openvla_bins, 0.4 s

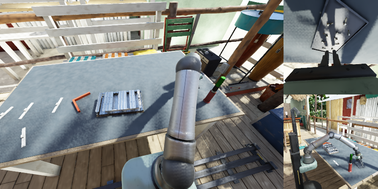R 463 -119 912, 45 41 80, -45 -67 60, 12. Base. Camera 630, 0 -67 -74

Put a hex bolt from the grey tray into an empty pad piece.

130 128 133 155 162 89 27 128 128 128
